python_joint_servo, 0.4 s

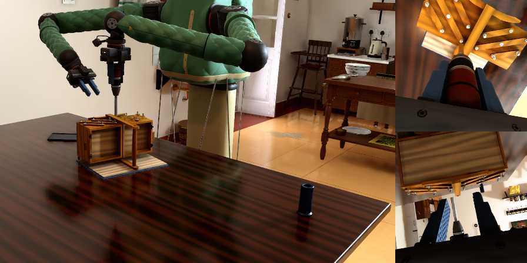R joints 79 53 -99 118 -71 27 140, 673 -45 238, 8 83 -56, -99 10 0, 33. L joints 76 44 -72 109 83 -101 153, 747 170 326, 0 0 -100, -100 0 0, 35. Torso joints 754. Camera 1955 1449 631, -78 -57 -27, -60 80 5
right.servo_j([1.386, 0.919, -1.721, 2.052, -1.243, 0.469, 2.440])
right.gripper.move(0.033)
left.servo_j([1.324, 0.762, -1.258, 1.895, 1.441, -1.755, 2.663])
left.gripper.move(0.035)
torso.move(0.754)

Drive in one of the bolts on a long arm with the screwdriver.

left.servo_j([1.322, 0.766, -1.258, 1.896, 1.439, -1.753, 2.661])
left.gripper.move(0.025)
